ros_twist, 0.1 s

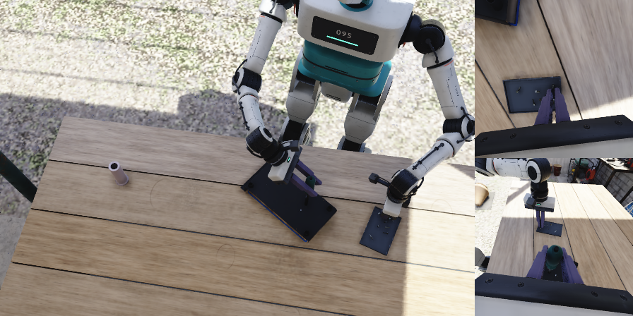R 556 79 209, -1 72 -69, 100 1 0, 31. L 471 319 27, 0 0 -100, -100 -2 0, 7. Base. Camera 1207 166 1661, -40 -22 -89, -41 91 -4

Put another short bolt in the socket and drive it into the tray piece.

right_twist: {linear: {x: 0.000, y: 0.000, z: 0.070}, angular: {x: 0.00, y: 0.00, z: 0.00}}
right_gripper: {position: 0.021}
left_twist: {linear: {x: 0.003, y: -0.004, z: -0.023}, angular: {x: 0.00, y: 0.00, z: 0.00}}
left_gripper: {position: 0.009}
cmd_vel: {linear: {x: 0.000, y: 0.000}, angular: {z: 0.00}}
